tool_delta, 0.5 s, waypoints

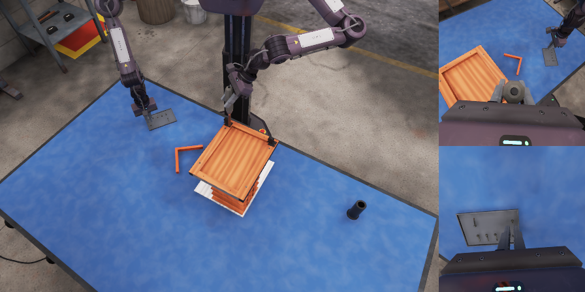R -396 1148 953, 0 100 1, -91 1 -41, 7. L -6 855 792, -56 81 -18, -28 1 96, 29. Base. Camera 1186, -3 83 56, 100 4 0

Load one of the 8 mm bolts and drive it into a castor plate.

R500500500500500500501 L499499499499500499471 B500500500
